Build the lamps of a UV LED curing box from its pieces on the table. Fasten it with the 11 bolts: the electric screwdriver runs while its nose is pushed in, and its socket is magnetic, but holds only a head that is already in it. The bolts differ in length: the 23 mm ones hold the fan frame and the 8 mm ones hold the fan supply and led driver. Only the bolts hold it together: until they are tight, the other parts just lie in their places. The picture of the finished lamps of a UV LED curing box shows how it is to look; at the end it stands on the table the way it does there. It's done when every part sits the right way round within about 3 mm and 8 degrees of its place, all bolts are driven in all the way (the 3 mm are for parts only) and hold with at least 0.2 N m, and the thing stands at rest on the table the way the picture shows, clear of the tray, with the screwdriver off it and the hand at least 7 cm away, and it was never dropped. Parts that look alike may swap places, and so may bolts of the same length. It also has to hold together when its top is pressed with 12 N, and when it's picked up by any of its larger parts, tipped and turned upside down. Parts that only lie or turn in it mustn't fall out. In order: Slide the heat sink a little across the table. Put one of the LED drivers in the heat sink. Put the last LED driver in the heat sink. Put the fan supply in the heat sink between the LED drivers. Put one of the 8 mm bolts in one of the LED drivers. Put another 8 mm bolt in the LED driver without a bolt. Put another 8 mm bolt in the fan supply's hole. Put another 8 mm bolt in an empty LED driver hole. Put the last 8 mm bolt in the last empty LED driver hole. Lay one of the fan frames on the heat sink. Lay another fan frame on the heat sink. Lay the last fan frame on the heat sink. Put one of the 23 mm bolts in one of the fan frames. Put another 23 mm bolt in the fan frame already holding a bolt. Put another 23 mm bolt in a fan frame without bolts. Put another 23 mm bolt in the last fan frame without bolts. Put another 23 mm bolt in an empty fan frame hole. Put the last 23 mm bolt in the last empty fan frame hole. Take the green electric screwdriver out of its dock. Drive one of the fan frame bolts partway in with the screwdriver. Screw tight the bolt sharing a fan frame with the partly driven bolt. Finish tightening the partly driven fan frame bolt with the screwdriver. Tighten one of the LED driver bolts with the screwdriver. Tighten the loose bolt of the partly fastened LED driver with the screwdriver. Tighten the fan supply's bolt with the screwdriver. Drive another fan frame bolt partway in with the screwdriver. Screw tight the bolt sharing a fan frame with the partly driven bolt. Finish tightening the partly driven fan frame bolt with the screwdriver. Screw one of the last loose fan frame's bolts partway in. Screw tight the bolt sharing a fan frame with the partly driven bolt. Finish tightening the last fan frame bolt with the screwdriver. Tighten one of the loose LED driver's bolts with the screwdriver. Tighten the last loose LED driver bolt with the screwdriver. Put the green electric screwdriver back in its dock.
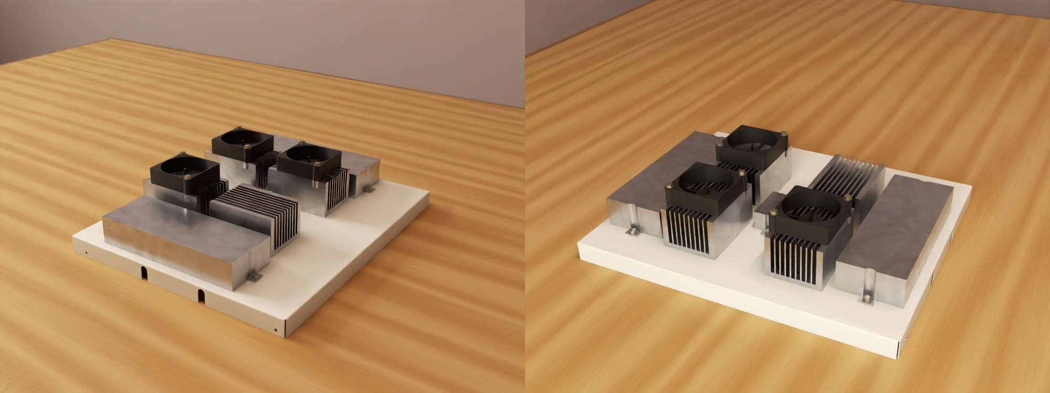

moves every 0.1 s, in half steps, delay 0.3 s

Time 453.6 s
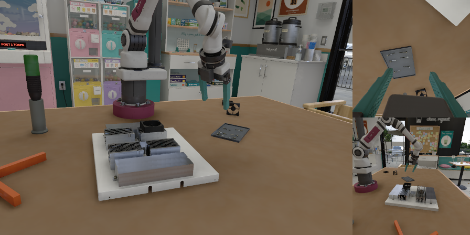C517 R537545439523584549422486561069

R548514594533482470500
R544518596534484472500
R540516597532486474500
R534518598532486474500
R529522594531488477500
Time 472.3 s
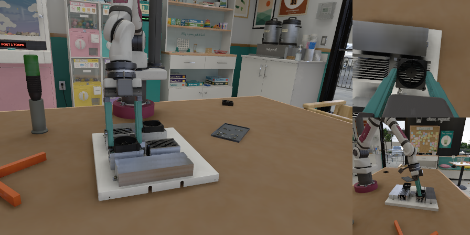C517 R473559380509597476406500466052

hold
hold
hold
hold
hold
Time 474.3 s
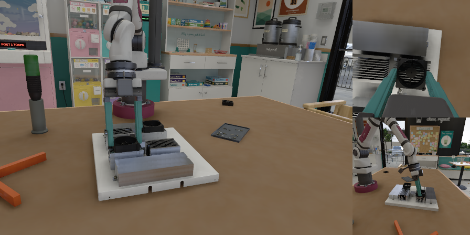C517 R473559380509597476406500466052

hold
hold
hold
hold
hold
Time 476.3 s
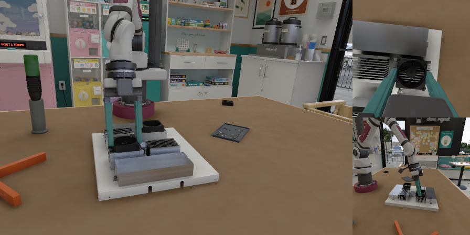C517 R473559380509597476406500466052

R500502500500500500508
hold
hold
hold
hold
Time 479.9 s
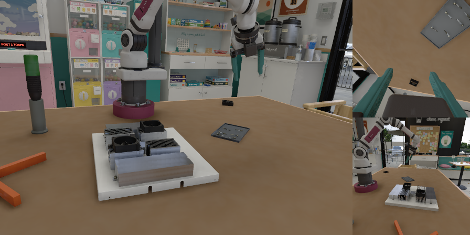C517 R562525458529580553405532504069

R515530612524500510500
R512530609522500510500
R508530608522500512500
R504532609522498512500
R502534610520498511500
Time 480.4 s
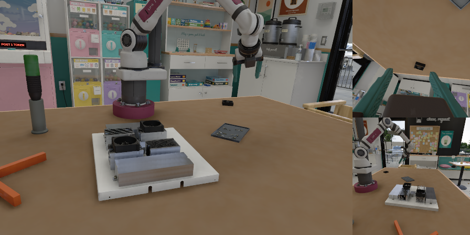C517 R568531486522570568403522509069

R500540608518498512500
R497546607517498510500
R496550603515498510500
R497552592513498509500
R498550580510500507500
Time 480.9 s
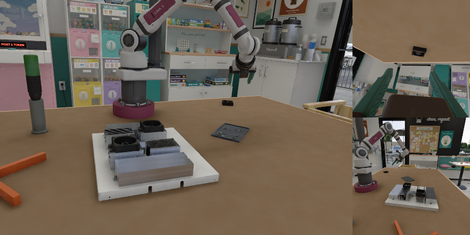C517 R570540514514559579401510510069

R499548571508500506500
R500544558505500503500
R501538546
R500530535502502499500
R500522523
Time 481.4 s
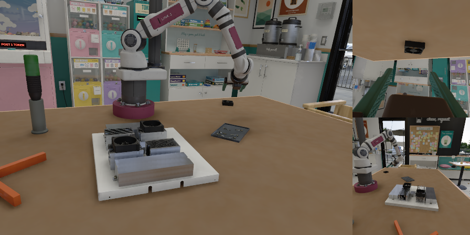C517 R569552536508551585400501509069

R499514513
R502506506500500500500
R501502502
hold
hold
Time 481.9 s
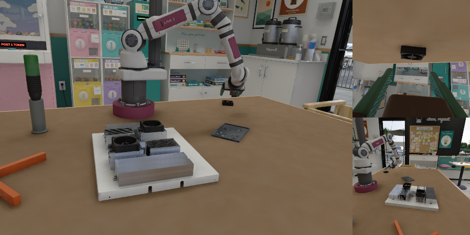C517 R569559545508550586400500509069

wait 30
R502504508
R503512518500502500500
R504526528
R503538532500502500500
R502538530
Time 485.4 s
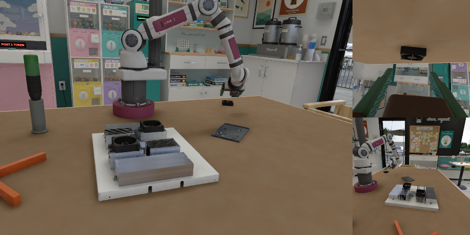C517 R570560545508550586400500509069

R503532526500502500500
R503524518
R501516512
R500508508
R500506506
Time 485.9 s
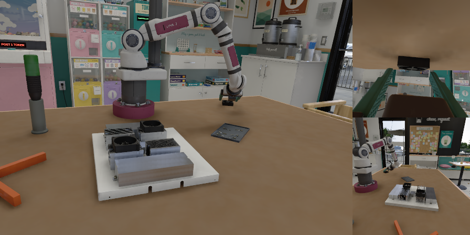C517 R571568553509550586401500511069

hold
R501504502
R500502500500500500460
R500502500500500500460
R500500500500500500460
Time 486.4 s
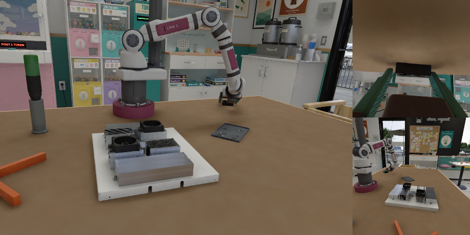C517 R571570555510550586401500511069

R500500500500500500490
R500500500500500500490
R500500500500500500490
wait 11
R500494500
R500478500
R498464494496502499500
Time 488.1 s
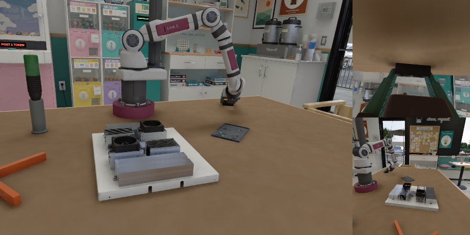C517 R571571555510550586401500511052

R499456482485502500500
R499460469472504504500
R498470457458506506500
R495480447450508506500
R494486441445508505500
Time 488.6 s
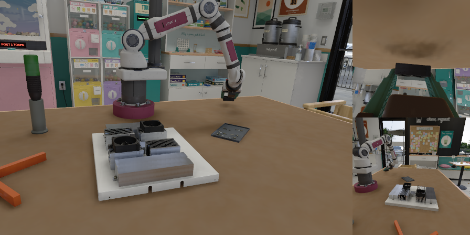C517 R571563553511556582401501513052

R492490442446510507500
R492492444448510509500
R491494448448508509500
R492494450450508508500
R491498448451508510500
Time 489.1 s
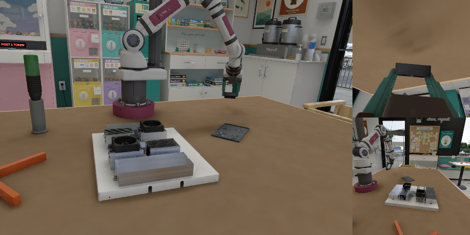C517 R569559539513585550402502520052

R488500445448508513500
R486502444444508514500
R487504439444510514500
R487508439444510514500
R486512444446510515500
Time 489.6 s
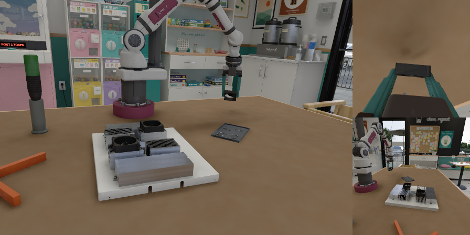C517 R566559526506599509403503525052

R486516450450508514500
R485520454456508513500
R486526465465506510500
R490534478477504509500
R492534488488502503500
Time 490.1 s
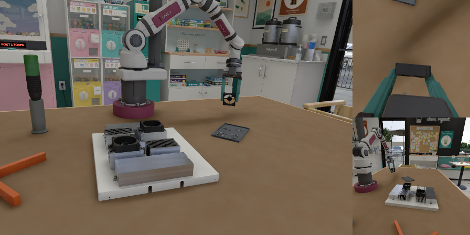C517 R562562513491593465405503532052

R496526495496500501500
R498518501
R499512502
R499508502
R501504502
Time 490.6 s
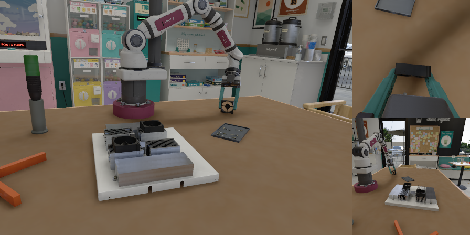C517 R560570508486587453406503534052

R501504502
R500504500
R498504501
hold
hold
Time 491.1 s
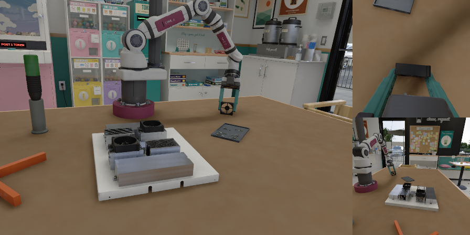C517 R560571509486587453406503534052

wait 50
R500504500500500500517
hold
hold
hold
hold
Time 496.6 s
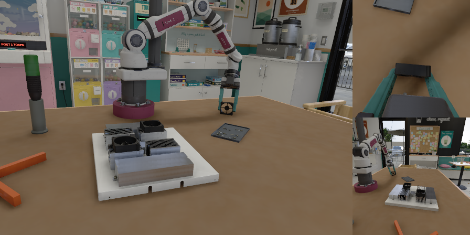C517 R560571509486587452406504534056

R501490504
R503474510
R504462513502500499500
R506456513504500501500
R504458507513500501500
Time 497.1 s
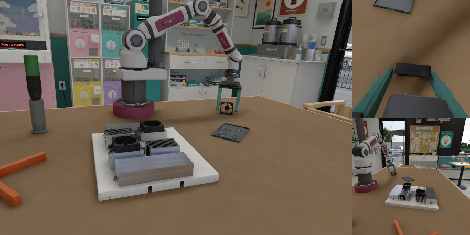C517 R560570509486587452406504534069

R501464498525502499500
R494472487537502498500
R492478479549502496500
R491482477556502492500
R491486476557502490500
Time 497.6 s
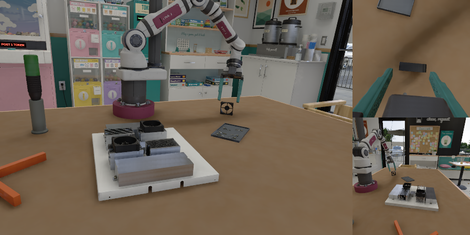C517 R561560511487592464406500535069

R490490474557502490500
R492492471559502487500
R492492473558502485500
R493492475556502484500
R493492475555502480500
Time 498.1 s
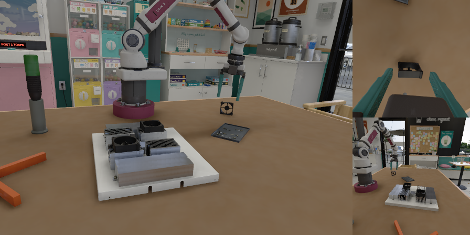C517 R558556504495599513406491533069

R493492475554502478500
R491494476555502476500
R491494477555502474500
R492494479553504474500
R492496479551504475500
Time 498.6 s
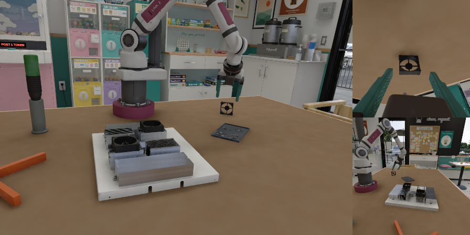C517 R556553497511580559405491530069

R493500481545504475500
R494504487537506477500
R497508497530504481500
R499512504525504485500
R504516513516502491500
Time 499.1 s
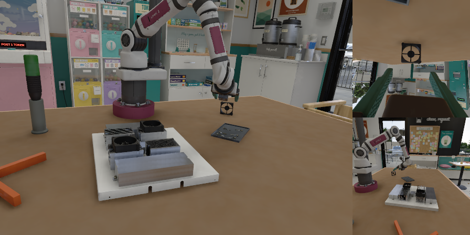C517 R554552491528543586405499531069

R507522523507502496500
R510524528
R511526530500500500500
R510520526
R507516523
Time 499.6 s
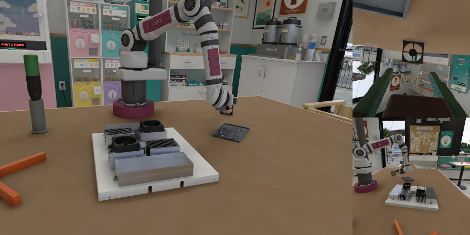C517 R554556494534526591406503534069

R504508513
R502504506
hold
hold
hold
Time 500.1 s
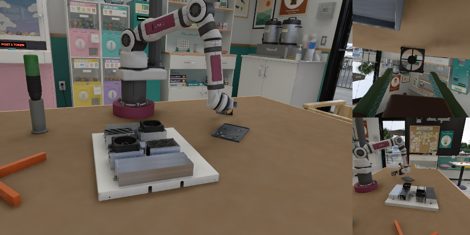C517 R556560499533526591406503534069

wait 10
R501502502
R504506513
R507512525
R509520531
R508522529
R509518523
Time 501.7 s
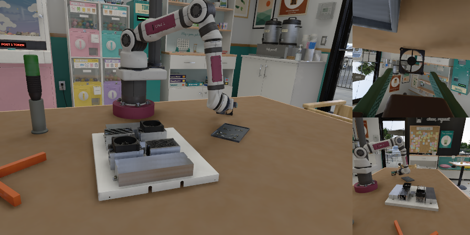C517 R557561501534526591406503534069

R507514517
R505508509
R504504505
R503502503
R501502504
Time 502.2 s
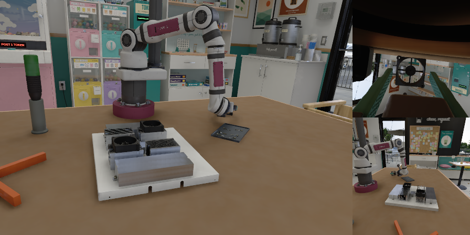C517 R559566507533526591406503534069

hold
hold
R499500498500500500460
R499500498500500500460
R500500500500500500460
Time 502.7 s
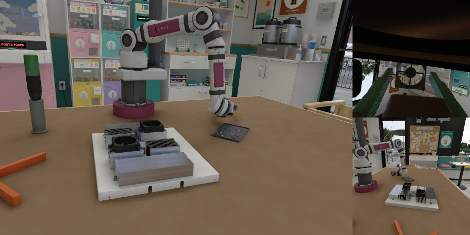C517 R559566508534526591406503534069

R500500500500500500460
R500500500500500500490
R500500500500500500490
R500500500500500500490
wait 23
R500492500
R500478500
R500462494499502502500
R496454480496504507500
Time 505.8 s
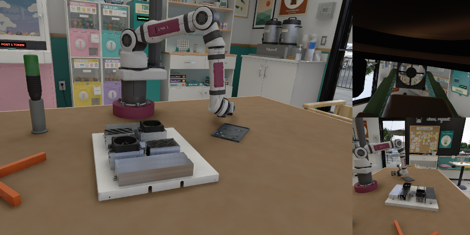C517 R559566508534526591406503534052

R491452461492508517500
R485454440489514526500
R482460422487518535500
R477468411486522539500
R471476406485524542500
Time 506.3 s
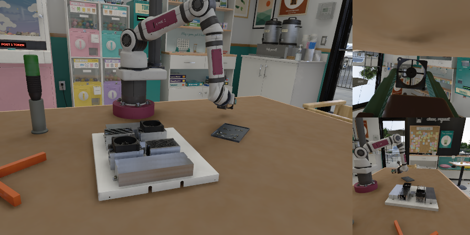C517 R558556502536533587408497539052

R462480405485526542500
R459482408487528543500
R458484410489532543500
R456486411490534545500
R452484412490534545500
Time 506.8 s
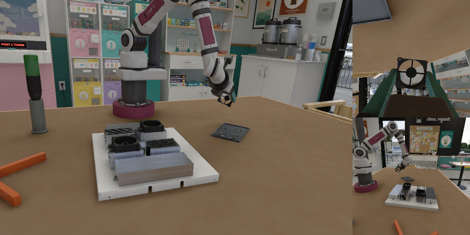C517 R552549482538553575421476557052

R446484413492536544500
R443488417491538542500
R439490418493538541500
R437488416493540541500
R433488419495542541500
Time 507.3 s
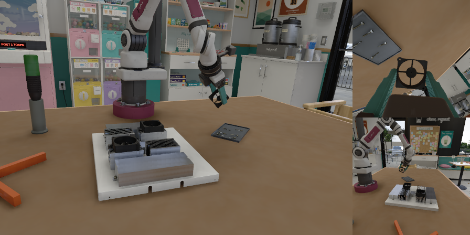C517 R540544459535573559456457579052

R428492423495542541500
R425494426495544539500
R422492431495544539500
R419494434495546539500
R417496434494546537500
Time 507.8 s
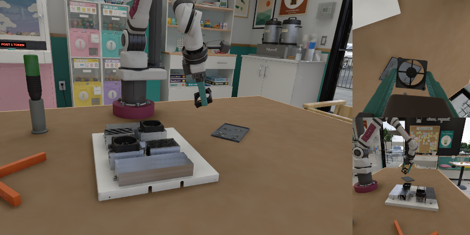C517 R524542438526586545503453588052

R413498437495546535500
R412502438495546535500
R408508439493546535500
R405514444493546533500
R403518451493546533500
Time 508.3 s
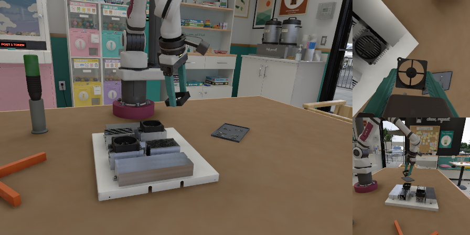C517 R503540421514593533551464578052

R407520458492542531500
R415524466493538527500
R430534472494532523500
R448540477495524518500
R466544485497514511500
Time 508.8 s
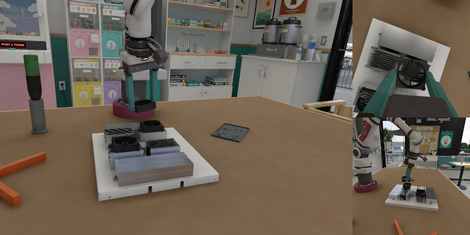C517 R477545406498597525587489548052

R483540490498506507500
R493530496
R499518498
hold
hold
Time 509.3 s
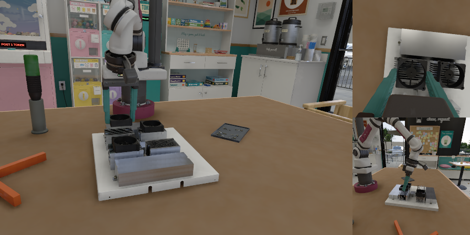C517 R467554402492597524594499534052

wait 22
R498502501
R498504501
R498506501
R498506501
hold
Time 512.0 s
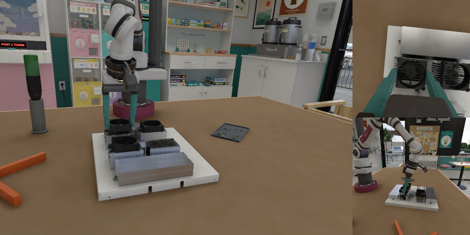C517 R467556402492597524594500534052

R500504500
R501504502
hold
R500502500
R500504500
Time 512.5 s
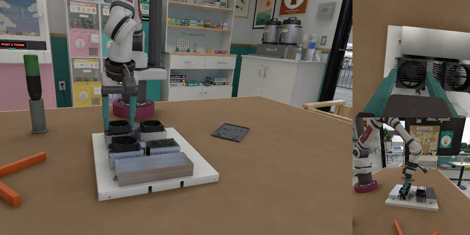C517 R466557402492597524594500534052

R500504500
R500504500
hold
hold
hold
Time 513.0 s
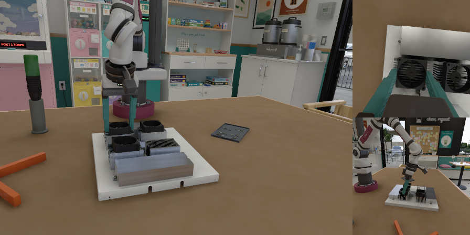C517 R466558402492597524594500534052

hold
hold
hold
hold
hold
hold
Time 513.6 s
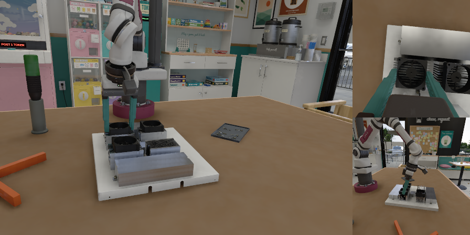C517 R466559402491597524594500534052

hold
hold
hold
hold
hold
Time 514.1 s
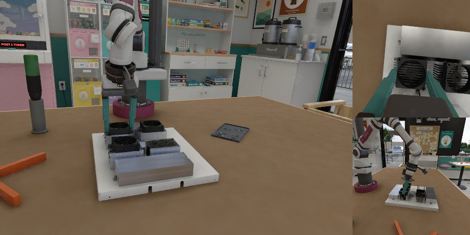C517 R466559402491597524594500534052

hold
hold
hold
hold
hold
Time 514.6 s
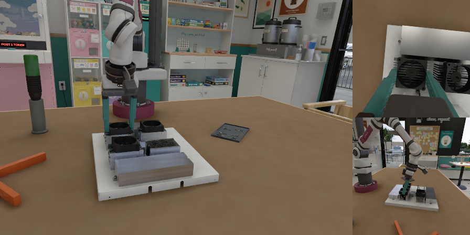C517 R466559402491597524594500534052

hold
hold
hold
hold
hold
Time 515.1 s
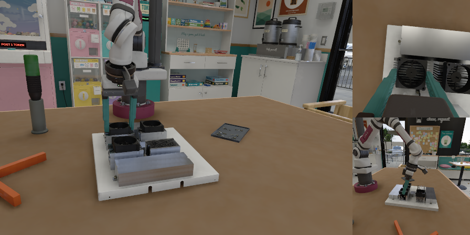C517 R466559402491597524594500534052

hold
hold
hold
hold
hold
